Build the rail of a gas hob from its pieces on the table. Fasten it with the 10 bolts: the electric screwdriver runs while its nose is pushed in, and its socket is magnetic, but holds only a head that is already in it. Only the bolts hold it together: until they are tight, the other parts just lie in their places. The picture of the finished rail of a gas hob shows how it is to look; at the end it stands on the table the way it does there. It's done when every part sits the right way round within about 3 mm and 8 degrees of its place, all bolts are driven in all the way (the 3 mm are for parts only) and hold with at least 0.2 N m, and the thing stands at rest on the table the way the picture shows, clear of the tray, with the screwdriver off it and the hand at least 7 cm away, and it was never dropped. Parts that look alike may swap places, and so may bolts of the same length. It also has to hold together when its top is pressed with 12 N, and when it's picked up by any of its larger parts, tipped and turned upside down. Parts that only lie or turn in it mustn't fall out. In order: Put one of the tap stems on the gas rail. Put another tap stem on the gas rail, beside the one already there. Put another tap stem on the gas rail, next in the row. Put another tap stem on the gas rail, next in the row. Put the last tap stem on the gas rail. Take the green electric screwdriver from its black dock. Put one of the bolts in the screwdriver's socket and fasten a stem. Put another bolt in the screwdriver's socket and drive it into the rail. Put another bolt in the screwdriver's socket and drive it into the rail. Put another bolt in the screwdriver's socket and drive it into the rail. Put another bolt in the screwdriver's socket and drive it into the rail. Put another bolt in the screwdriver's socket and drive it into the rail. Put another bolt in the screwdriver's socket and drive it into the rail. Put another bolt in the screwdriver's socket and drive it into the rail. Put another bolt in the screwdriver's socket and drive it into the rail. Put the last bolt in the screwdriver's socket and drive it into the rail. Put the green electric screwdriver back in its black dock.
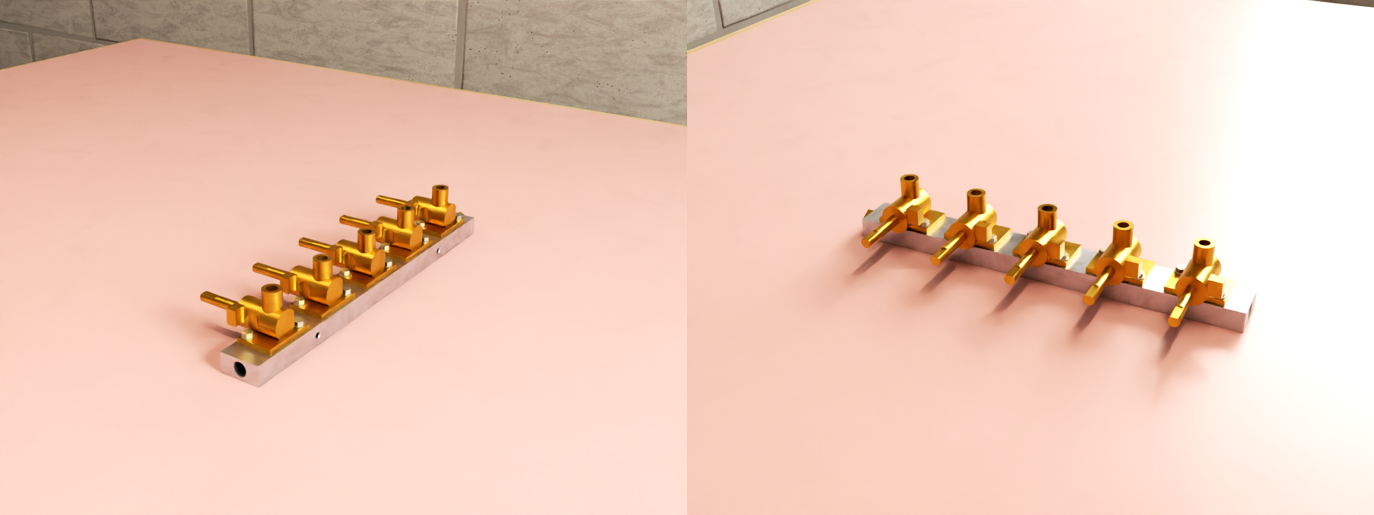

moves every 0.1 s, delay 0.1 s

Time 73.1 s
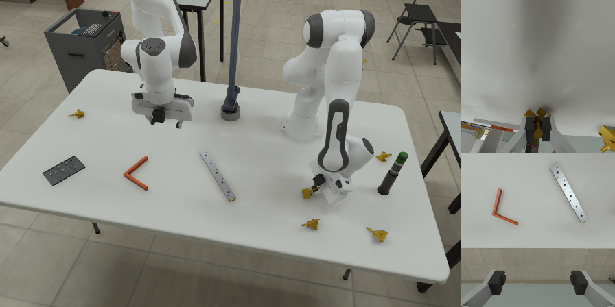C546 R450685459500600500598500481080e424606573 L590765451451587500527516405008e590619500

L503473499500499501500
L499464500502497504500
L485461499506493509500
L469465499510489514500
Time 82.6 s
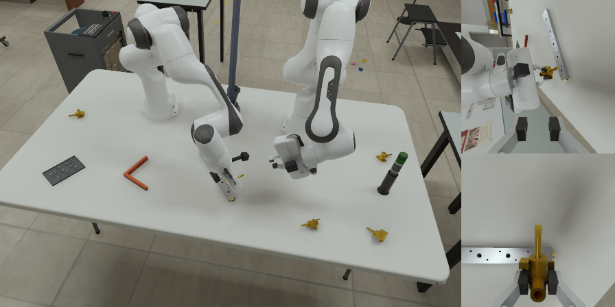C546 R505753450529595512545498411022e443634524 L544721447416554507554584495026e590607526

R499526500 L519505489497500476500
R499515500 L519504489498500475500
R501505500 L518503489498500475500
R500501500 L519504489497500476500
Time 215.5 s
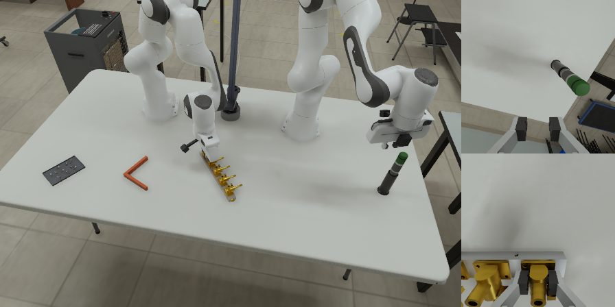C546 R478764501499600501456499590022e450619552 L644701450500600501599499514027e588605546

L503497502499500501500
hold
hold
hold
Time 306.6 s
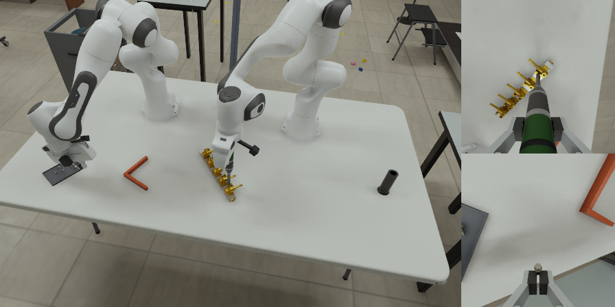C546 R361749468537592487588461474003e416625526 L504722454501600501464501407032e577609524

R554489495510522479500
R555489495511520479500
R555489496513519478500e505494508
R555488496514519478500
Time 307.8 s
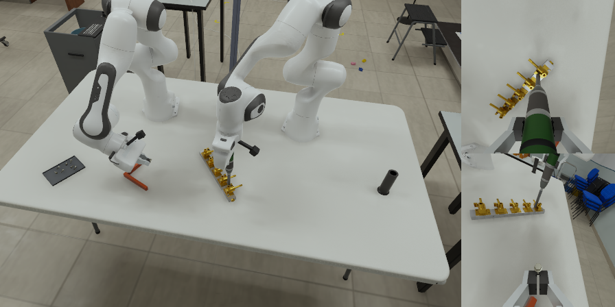C546 R430736462589542481493471404003e422619534 L504723454501600501464501407032e577609524

R538491496515506484500
R526494498510503489500 L501504500
R514497499505502493500
R506499499502501497500
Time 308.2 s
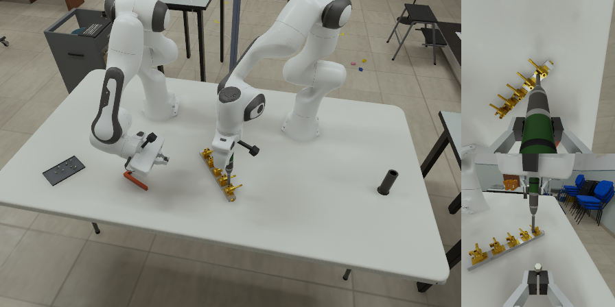C546 R447732460595525481481497402003e424621533 L504723454501600501464501407032e576609524

R501500500
hold
L500504501
hold
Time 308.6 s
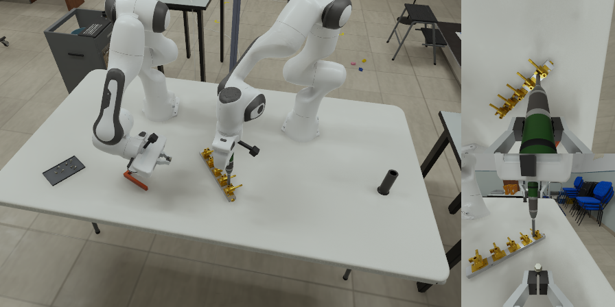C546 R447732460595523480480498402003e424621532 L504723454501600501464501407032e577609524

hold
hold
hold
hold
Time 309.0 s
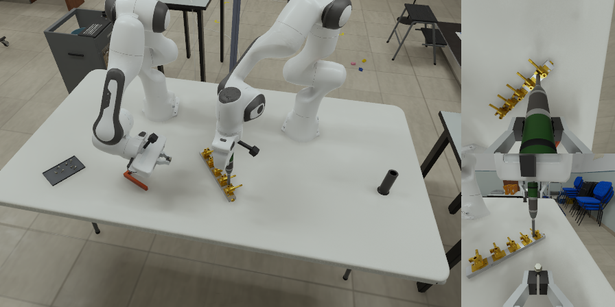C546 R447732460595523480480498402003e424621532 L504723454501600501464501407032e576610524

hold
hold
hold
hold
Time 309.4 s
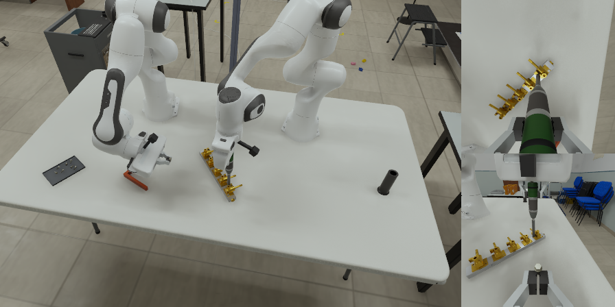C546 R447732460595523480480498402003e424621532 L504723454501600501464501407032e576610524

hold
hold
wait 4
L501502500
L501499500
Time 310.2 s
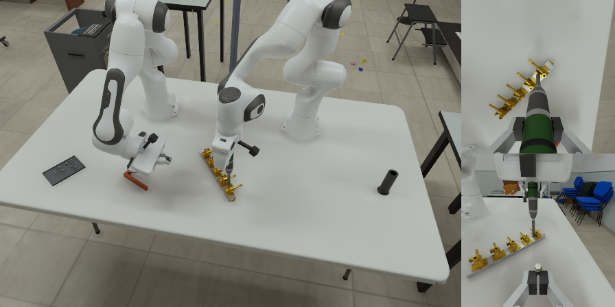C546 R447732460595523480480498402003e424621532 L504723454501600501464501407032e576610524

L501495500
L500492501
L500487501
L500483500
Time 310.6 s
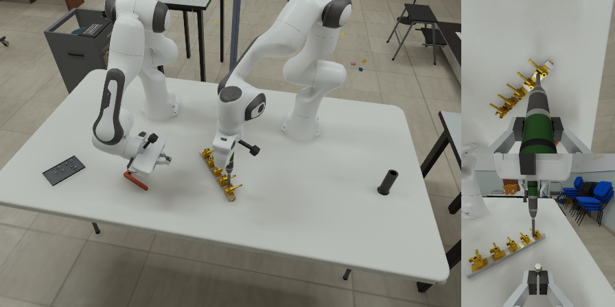C546 R447732460595523480480498402003e424621532 L504722454500600500464500407032e577609525

L500482499
L500482499
L500484499
L500486500
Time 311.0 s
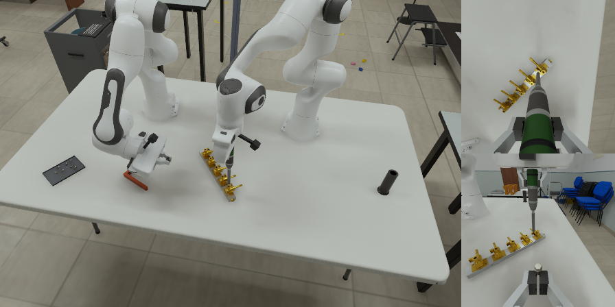C546 R447732460595523480480498402003e424621532 L504715454500600500464501407032e578608530

L500489500
L499493500
L500496500
L500498500
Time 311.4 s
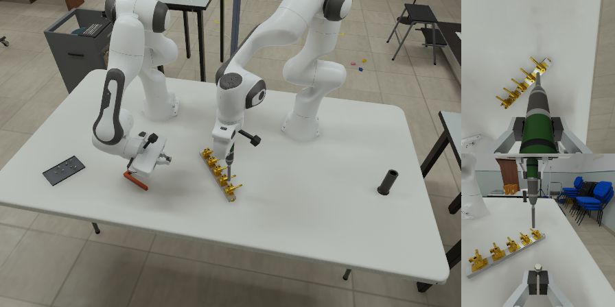C546 R447732460595523480480498402003e424621532 L504710454500600501464501407032e578607532

hold
L500499500
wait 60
L500498500
L500494500
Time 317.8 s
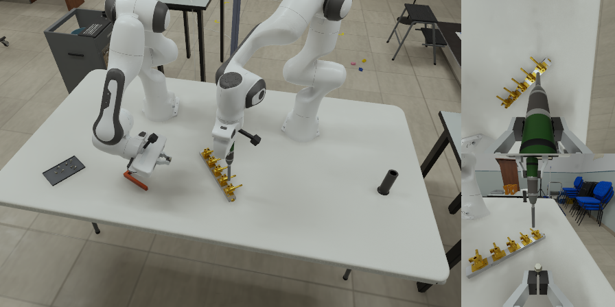C546 R447732460595523480480498402003e424621532 L504710454500600500464501407032e578607532

L498489500
L491484501500498500500
L482480502500496500500
L471477503500494500500
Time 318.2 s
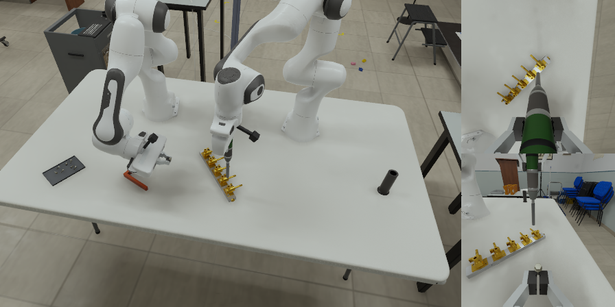C546 R447732460595523480480498402003e424621532 L502705455500600501466501406032e578607534

L461476504500492500500
L456476506500491500500
L455477506500491500500
L455477506500491501500
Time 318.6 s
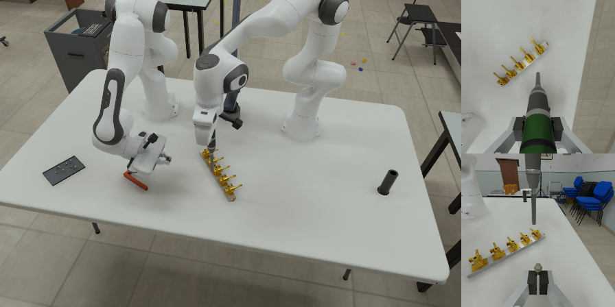C546 R447732460595523480480498402003e424621532 L486695457501600500478500402032e576608529

L456478505500490501500
L456477505500490500500
L456478506500491500500
L456480506500491501500
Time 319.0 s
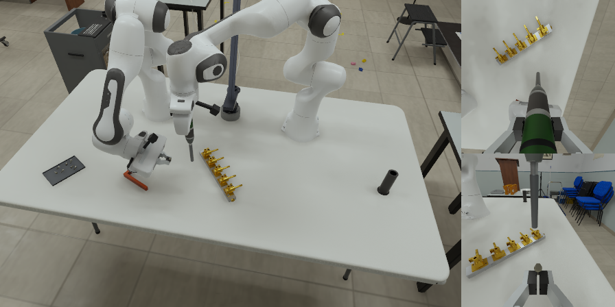C546 R447732460595523480480498402003e424621532 L467685459501600501493501400032e570612520

L458484505500491501500
L466493504500493500500
L475502503500495500500
L486509501
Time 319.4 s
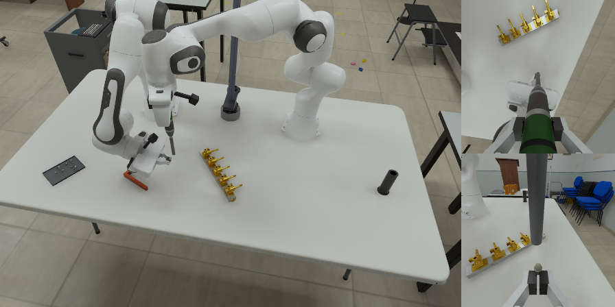C546 R447732460595523480480498402003e424621532 L451680461501600500506500400032e560619512

L495510500
L499506500
hold
hold
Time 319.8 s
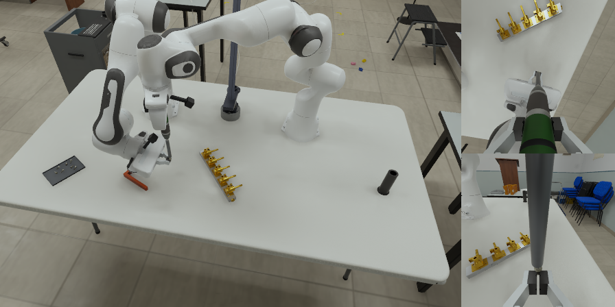C546 R447732460595523480480498402003e424621532 L448684461500600501507500400032e557622510

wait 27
L500500499
hold
L500501499
L500501500
L500502500
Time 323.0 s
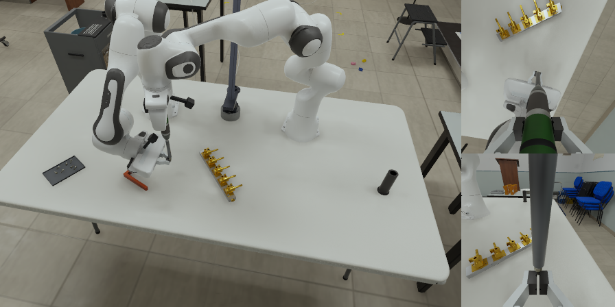C546 R447732460595523480480498402003e424621532 L448684461500600501507500400032e557622509

L500502500
L500502500
L500502501
L500502501
